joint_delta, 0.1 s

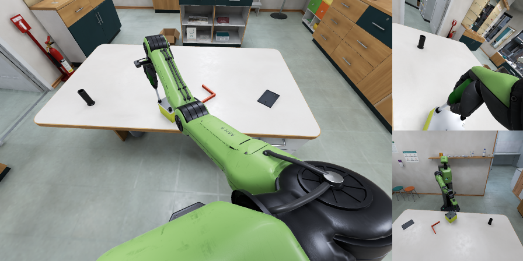R joints 60 -8 56 -79 -7, 741 -55 996, 0 0 -100, 97 23 0, 28, tips 14 24 124, 23 67 126, 5 67 125, -10 43 56. Torso joints 692. Base. Head -22 56. Camera 115 -27 1435, 52 -21 -83, -38 -93 0

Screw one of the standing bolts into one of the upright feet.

R495500501502500485t503532488i498483495m501485494r500500500 B500500500 E500499
